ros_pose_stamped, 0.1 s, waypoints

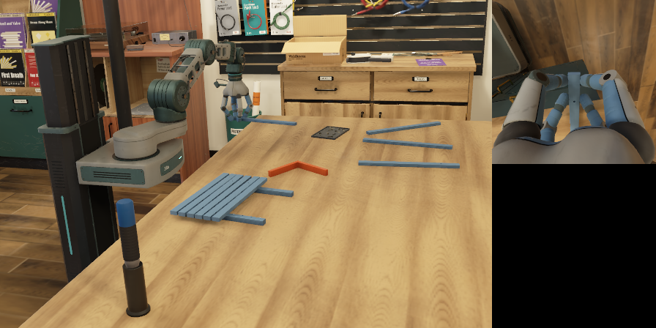R 195 670 775, 0 0 -100, 85 53 0, 36, tips 0 -26 158, 27 0 158, 0 28 158, -26 0 158. Base. Camera 994 -1667 1400, -30 90 -32, 95 30 -5
pose: {position: {x: 0.1947, y: 0.6704, z: 0.7750}, orientation: {x: -0.486, y: -0.874, z: 0.001, w: 0.001}}
gripper: {position: 0.0355}
thumb: {thumb_x: 0.0000, thumb_y: -0.0263, thumb_z: 0.1582}
index: {index_x: 0.0269, index_y: 0.0000, index_z: 0.1581}
middle: {middle_x: 0.0000, middle_y: 0.0282, middle_z: 0.1578}
ring: {ring_x: -0.0258, ring_y: 0.0000, ring_z: 0.1581}
base: {forward: 0.0000, left: 0.0000, turn_left: 0.000}

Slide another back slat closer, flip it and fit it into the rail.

pose: {position: {x: 0.1958, y: 0.6697, z: 0.7758}, orientation: {x: -0.481, y: -0.877, z: -0.001, w: 0.002}}
gripper: {position: 0.0164}
thumb: {thumb_x: 0.0000, thumb_y: -0.0144, thumb_z: 0.1529}
index: {index_x: 0.0107, index_y: 0.0000, index_z: 0.1504}
middle: {middle_x: 0.0000, middle_y: 0.0102, middle_z: 0.1501}
ring: {ring_x: -0.0106, ring_y: 0.0000, ring_z: 0.1504}
